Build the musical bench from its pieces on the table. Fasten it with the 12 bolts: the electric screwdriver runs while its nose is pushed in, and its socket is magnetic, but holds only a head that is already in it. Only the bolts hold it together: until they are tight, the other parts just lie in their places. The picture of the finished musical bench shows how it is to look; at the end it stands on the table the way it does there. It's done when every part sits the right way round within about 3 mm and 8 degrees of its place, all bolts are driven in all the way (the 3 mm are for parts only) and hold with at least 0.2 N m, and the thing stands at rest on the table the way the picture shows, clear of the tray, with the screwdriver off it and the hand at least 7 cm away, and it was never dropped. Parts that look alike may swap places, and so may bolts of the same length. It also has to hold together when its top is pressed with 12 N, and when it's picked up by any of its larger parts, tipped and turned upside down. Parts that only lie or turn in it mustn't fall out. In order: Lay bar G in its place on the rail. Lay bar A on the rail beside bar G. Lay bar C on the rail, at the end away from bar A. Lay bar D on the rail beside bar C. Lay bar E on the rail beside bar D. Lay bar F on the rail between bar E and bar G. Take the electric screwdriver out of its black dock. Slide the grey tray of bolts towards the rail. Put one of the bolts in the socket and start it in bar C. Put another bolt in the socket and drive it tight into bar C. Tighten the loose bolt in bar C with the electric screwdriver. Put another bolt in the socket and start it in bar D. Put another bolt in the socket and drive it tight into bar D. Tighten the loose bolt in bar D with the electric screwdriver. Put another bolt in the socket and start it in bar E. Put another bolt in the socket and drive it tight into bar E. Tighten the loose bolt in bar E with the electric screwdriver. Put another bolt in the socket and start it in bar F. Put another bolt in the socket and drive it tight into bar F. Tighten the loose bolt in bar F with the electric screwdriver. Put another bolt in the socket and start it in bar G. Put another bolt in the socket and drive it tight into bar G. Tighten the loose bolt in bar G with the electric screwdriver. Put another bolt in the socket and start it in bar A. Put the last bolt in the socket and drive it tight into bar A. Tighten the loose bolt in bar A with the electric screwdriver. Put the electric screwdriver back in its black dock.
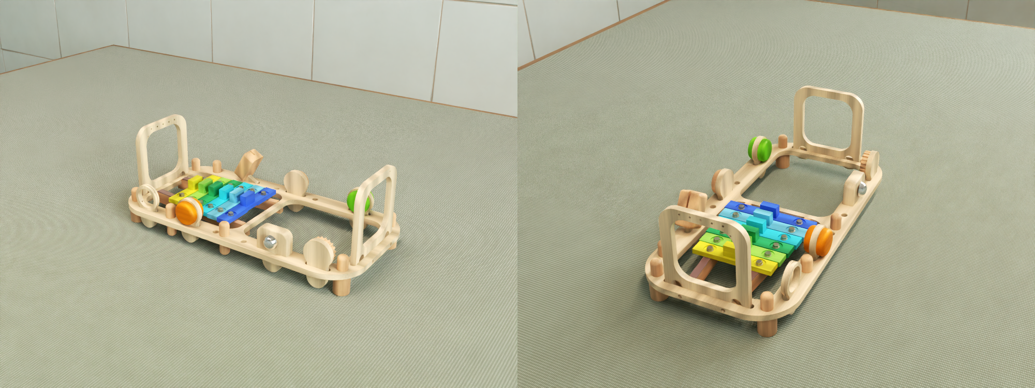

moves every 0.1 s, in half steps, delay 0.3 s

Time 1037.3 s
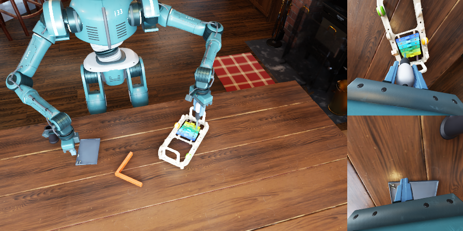C546 R389767433496600499475500597000e332703482 L532736472498600499445500583034e549672545

hold
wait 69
R500504500
R502508498
R502510498
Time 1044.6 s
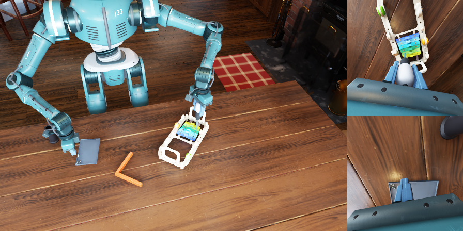C546 R389767433496600499475500597000e332703482 L532736472498600499445500583034e549672546

R502508498
R502508498
R502508498
R500510500
